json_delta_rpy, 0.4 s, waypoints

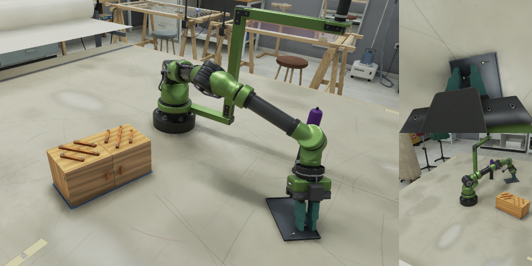R 258 589 781, 30 23 -93, 61 -79 0, 21. Camera 879 607 1348, -75 -42 -51, -52 85 6

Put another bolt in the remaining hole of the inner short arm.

{"arm": {"position": {"x": 0.1, "y": 0.0, "z": -2.9}, "grip": 0.18}}
